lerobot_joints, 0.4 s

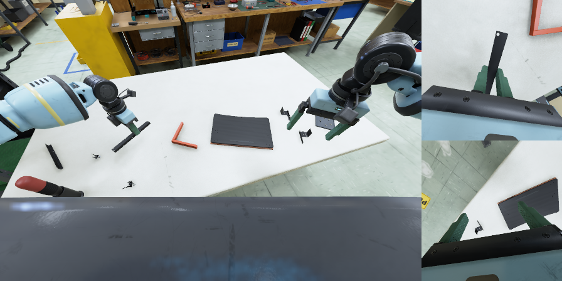R joints 112 65 -85 118 -84 93 -109, 420 -302 1020, -1 5 -100, 31 95 5, 105. L joints 100 51 -93 86 88 -78 -1, 532 330 875, -3 -7 -100, -58 -81 7, 19. Torso joints 455. Base. Head 0 56. Camera 155 0 1358, 56 0 -83, 0 -100 0
{"right_j1.pos": 111.7, "right_j2.pos": 64.9, "right_j3.pos": -84.8, "right_j4.pos": 117.9, "right_j5.pos": -84.1, "right_j6.pos": 93.3, "right_j7.pos": -108.7, "right_grip.pos": 95, "left_j1.pos": 99.8, "left_j2.pos": 51.3, "left_j3.pos": -92.7, "left_j4.pos": 85.8, "left_j5.pos": 87.9, "left_j6.pos": -77.7, "left_j7.pos": -0.8, "left_grip.pos": 17, "t1.pos": 454.6, "forward.pos": 0.0, "left.pos": 0.0, "turn_left.pos": 0.0, "pan.pos": -0.1, "tilt.pos": 56.0}

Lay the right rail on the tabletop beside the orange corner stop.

{"right_j1.pos": 106.3, "right_j2.pos": 65.9, "right_j3.pos": -82.4, "right_j4.pos": 115.1, "right_j5.pos": -74.6, "right_j6.pos": 83.2, "right_j7.pos": -109.6, "right_grip.pos": 86, "left_j1.pos": 95.8, "left_j2.pos": 49.8, "left_j3.pos": -88.9, "left_j4.pos": 89.4, "left_j5.pos": 98.6, "left_j6.pos": -73.0, "left_j7.pos": 9.2, "left_grip.pos": 12, "t1.pos": 455.2, "forward.pos": 0.0, "left.pos": 0.0, "turn_left.pos": 0.0, "pan.pos": -0.1, "tilt.pos": 56.0}
